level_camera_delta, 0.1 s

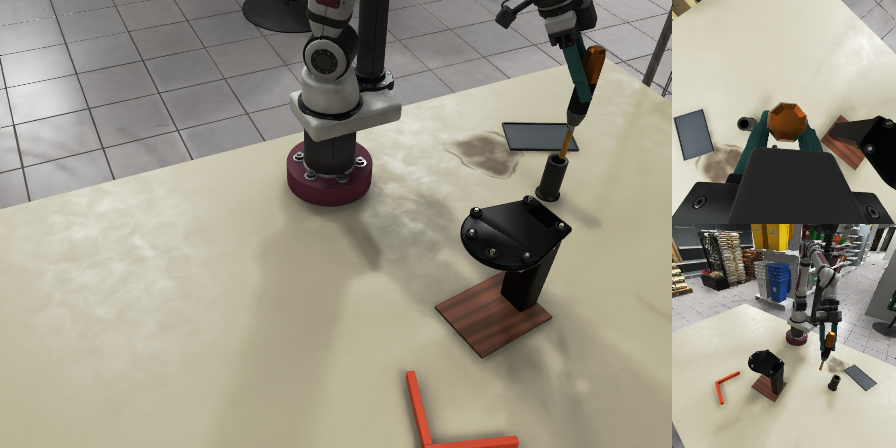R 406 565 905, 46 87 -19, -38 0 -93, 30. Camera 871, 2 69 72, 100 -2 0

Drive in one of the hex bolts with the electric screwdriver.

R491486478500519500470
